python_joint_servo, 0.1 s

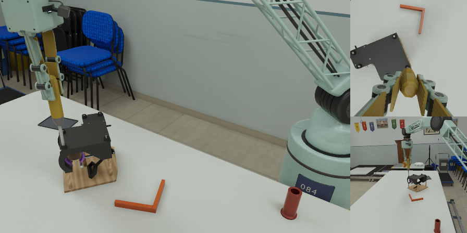R joints 47 41 58 1 82 19, 668 -671 1126, 0 3 -100, 92 40 1, 31. Torso joints 6. Base. Camera 1096 10 1461, -73 -47 -49, -55 83 2
arm.servo_j([0.819, 0.716, 1.015, 0.025, 1.429, 0.338])
arm.gripper.move(0.031)
torso.move(0.006)
base.move(0.000, 0.000, 0.000)

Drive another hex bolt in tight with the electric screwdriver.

arm.servo_j([0.822, 0.718, 1.020, 0.032, 1.424, 0.339])
arm.gripper.move(0.000)
